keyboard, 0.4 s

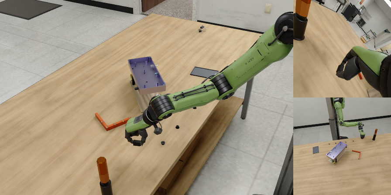R -68 838 878, 3 99 14, -98 0 20, 11, tips 16 30 124, 16 67 125, 7 45 63, -10 43 56. Base. Camera 937, -2 58 81, 100 4 0

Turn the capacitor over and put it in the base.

> a14 r56 w32 i1 e14 j1 x11
